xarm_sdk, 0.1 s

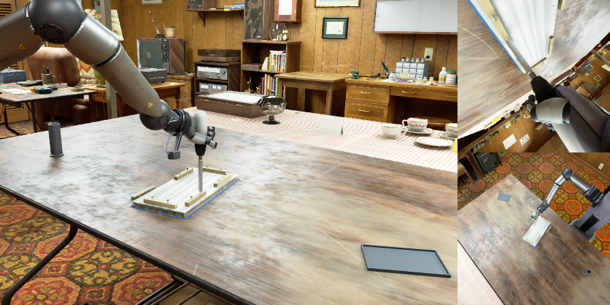R 546 -460 167, 72 -66 -20, 57 73 -38, 0, tips 31 55 86, 16 30 60, 5 28 61, -8 28 60. Base. Camera -295 -1114 438, 77 58 -27, 60 -80 1
arm.set_servo_cartesian([546.0, -460.2, 166.9, -117.7, 64.4, -157.9])
arm.set_gripper_position(0)
arm.move_thumb(31.0, 54.8, 85.6)
arm.move_index(16.5, 29.8, 59.7)
arm.move_middle(4.6, 28.1, 61.4)
arm.move_ring(-7.8, 27.8, 59.6)
base.move(0.0, 0.0, 0.0)

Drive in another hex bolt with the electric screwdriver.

arm.set_servo_cartesian([546.9, -460.5, 164.6, -118.2, 64.4, -158.3])
arm.move_thumb(28.8, 60.1, 82.2)
arm.move_index(16.7, 37.7, 45.7)
arm.move_middle(4.6, 36.0, 42.4)
arm.move_ring(-7.2, 34.7, 37.5)
base.move(-0.1, 0.2, 0.0)
